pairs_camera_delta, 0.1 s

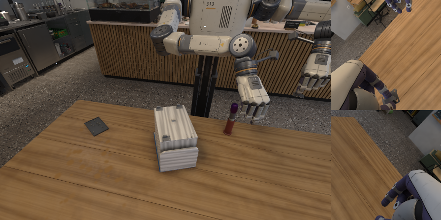R 277 25 536, 3 81 59, 17 58 -80, 8, tips 14 31 124, 15 63 126, 6 44 74, -10 40 66, -21 39 60. L 516 -74 631, 1 79 62, 48 -55 69, 0, tips 15 -37 123, 16 -57 124, 7 -44 66, -10 -41 59, -21 -40 53. Base. Camera 712, 0 -79 -62

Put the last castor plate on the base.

R: position x=+0 y=+0 z=+0 thumb thumb_x=+0 thumb_y=+0 thumb_z=+0 index index_x=+0 index_y=+0 index_z=+0 middle middle_x=+0 middle_y=+0 middle_z=-1 ring ring_x=+0 ring_y=+0 ring_z=-1 little little_x=+0 little_y=+0 little_z=+0 | L: position x=-5 y=-8 z=-34 rotation rx=+0.0 ry=-7.5 rz=-5.9 grip=+1 thumb thumb_x=+0 thumb_y=-3 thumb_z=-1 index index_x=+0 index_y=+3 index_z=-1 middle middle_x=+0 middle_y=+0 middle_z=+0 ring ring_x=+0 ring_y=+0 ring_z=+0 little little_x=+0 little_y=+1 little_z=+1
